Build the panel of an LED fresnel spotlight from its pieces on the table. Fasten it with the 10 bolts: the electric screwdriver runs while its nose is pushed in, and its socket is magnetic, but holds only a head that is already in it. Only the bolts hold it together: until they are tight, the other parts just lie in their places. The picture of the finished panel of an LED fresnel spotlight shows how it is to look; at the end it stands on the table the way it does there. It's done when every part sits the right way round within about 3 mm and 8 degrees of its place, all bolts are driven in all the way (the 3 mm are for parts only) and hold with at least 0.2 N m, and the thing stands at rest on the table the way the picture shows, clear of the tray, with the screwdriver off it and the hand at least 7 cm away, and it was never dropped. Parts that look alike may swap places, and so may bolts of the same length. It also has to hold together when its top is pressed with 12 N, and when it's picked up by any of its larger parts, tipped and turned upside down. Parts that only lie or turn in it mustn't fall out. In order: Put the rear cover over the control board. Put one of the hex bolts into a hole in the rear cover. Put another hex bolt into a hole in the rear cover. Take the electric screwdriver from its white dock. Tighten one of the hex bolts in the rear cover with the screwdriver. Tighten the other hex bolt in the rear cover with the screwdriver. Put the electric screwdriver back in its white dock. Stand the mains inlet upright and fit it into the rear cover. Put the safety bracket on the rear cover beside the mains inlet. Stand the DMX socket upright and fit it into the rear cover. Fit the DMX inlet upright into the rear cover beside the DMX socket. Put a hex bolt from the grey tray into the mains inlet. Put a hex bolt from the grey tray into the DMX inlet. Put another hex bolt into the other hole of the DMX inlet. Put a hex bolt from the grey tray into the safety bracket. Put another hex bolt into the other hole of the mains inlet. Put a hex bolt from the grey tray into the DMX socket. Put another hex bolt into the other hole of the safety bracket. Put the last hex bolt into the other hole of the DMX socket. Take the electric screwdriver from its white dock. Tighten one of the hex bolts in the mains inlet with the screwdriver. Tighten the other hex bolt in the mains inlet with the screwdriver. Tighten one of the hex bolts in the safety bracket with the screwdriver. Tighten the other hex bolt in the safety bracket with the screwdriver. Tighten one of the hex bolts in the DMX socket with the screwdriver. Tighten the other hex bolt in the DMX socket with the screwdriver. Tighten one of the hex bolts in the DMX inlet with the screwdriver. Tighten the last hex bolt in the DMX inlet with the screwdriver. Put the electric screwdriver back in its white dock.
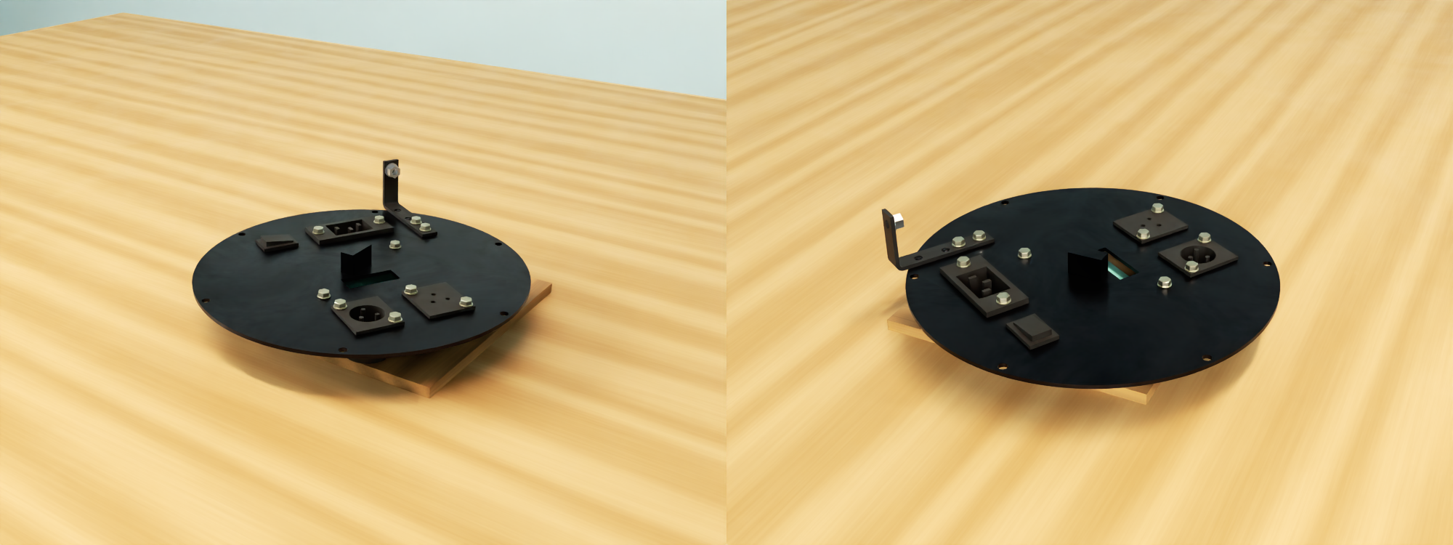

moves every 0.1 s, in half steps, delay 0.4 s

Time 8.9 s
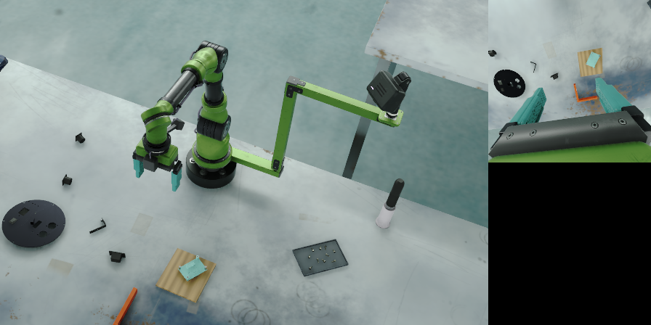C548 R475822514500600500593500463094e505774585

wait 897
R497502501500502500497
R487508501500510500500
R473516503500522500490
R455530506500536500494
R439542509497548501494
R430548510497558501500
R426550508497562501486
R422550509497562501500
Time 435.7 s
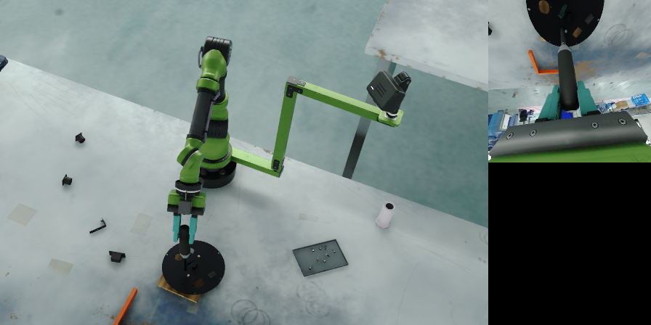C548 R494851487497581442600497491031e509773590

hold
hold
hold
hold
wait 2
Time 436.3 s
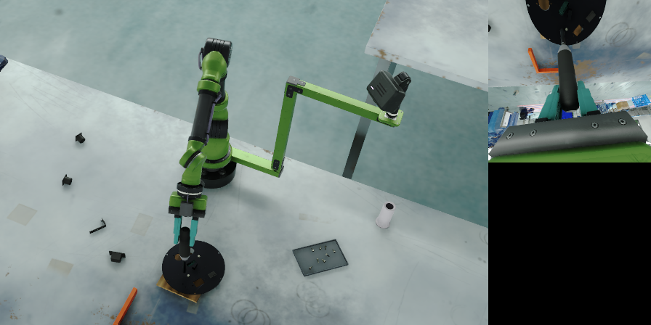C548 R494852486495581442600499491031e509773589

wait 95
R502498501
R506498496
R511500494501500503500
R514504492
R514504492
R508502495
R505502498
hold
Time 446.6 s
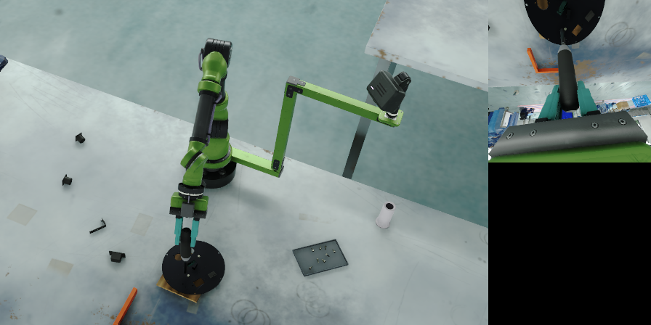C548 R495852485495581442600499491031e509773588

hold
hold
hold
hold
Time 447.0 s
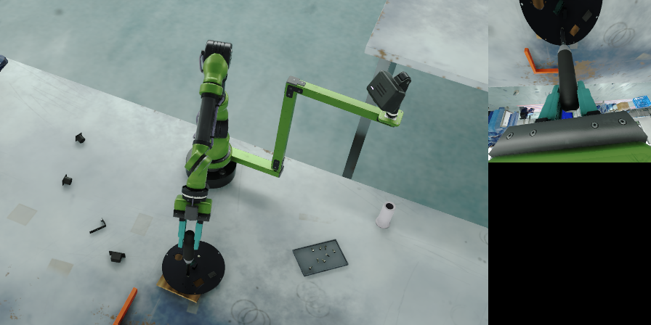C548 R498853484494581442600500491031e509773587

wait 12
R499498502498500499500
hold
hold
hold
hold
hold
hold
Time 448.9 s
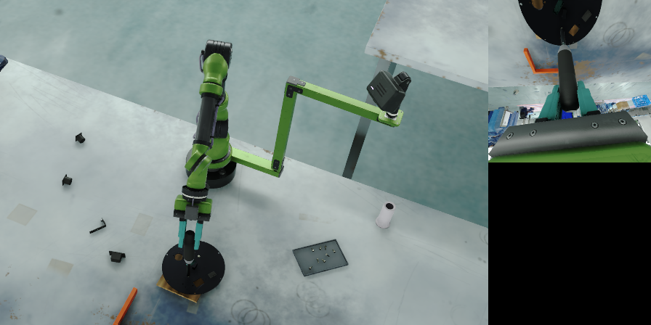C548 R498853484495581441600500491031e509773587

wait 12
R500500500
R500504500
R500506500
R500506500
R499506502
hold
R499508502
R500510500
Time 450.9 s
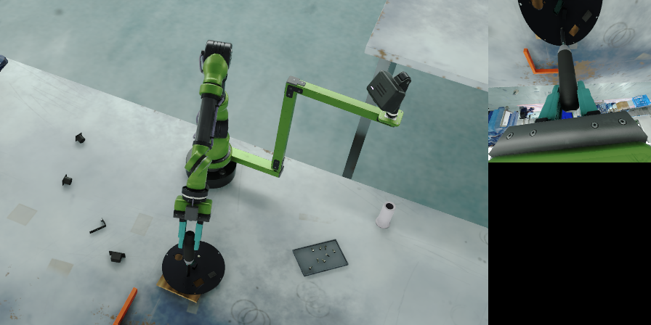C548 R498854484495581441600500491031e509773587

R499514502
R499516502
R499516502
R499516502
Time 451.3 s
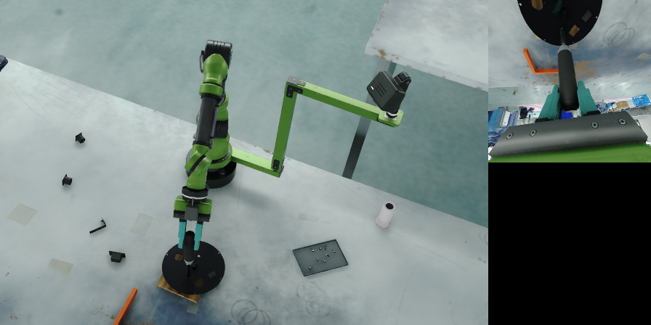C548 R498854484495581441600500491031e509773587

R499516502
hold
R497514501
hold
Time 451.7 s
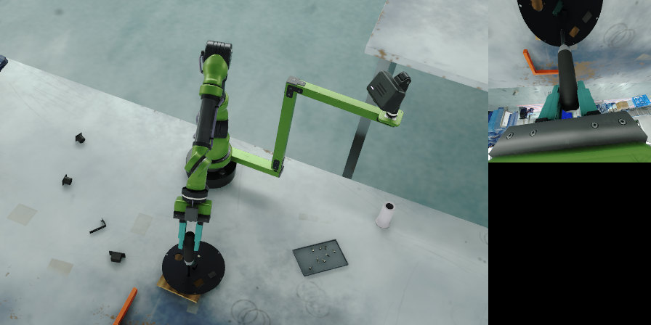C548 R498855484495581441600500491031e509773587

hold
hold
hold
hold
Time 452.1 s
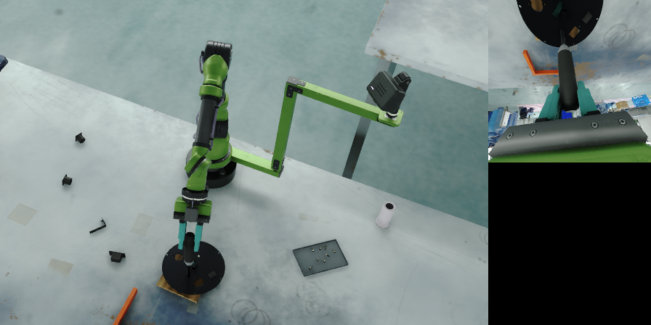C548 R498855484495581441600500491031e509773586

hold
hold
hold
hold
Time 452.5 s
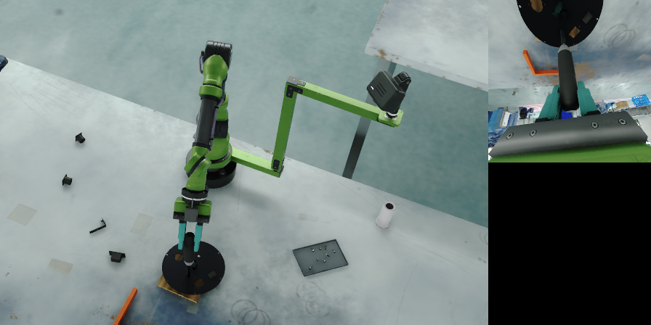C548 R498856484495581441600499491031e509773586

hold
hold
R500512500
hold
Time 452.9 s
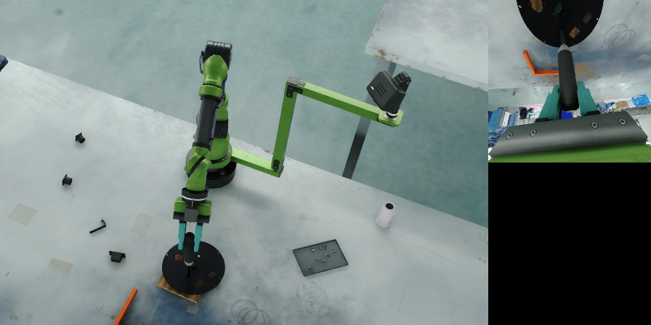C548 R498856484495581441600499491031e509773586

hold
R497512501
hold
hold
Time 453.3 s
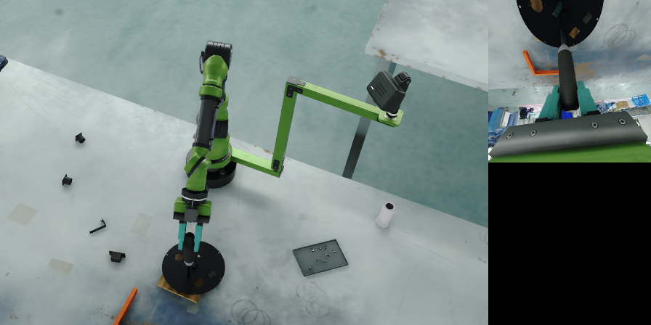C548 R498856484495581441600499491031e509773586

hold
hold
R499512502
hold
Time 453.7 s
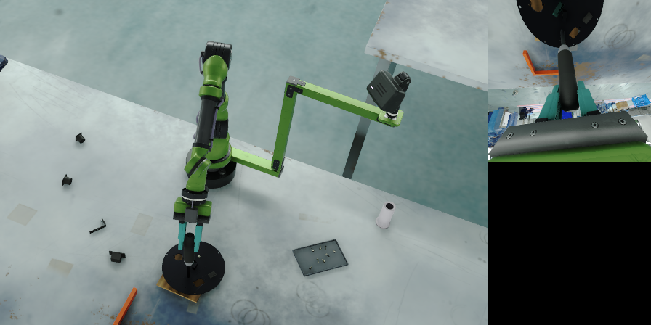C548 R498856484495581441600499491031e509773586

hold
R497514501
hold
hold
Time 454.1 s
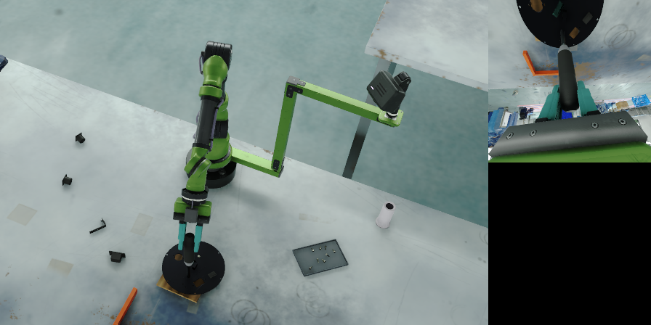C548 R498856484495581441600499491031e509773586

hold
hold
hold
hold
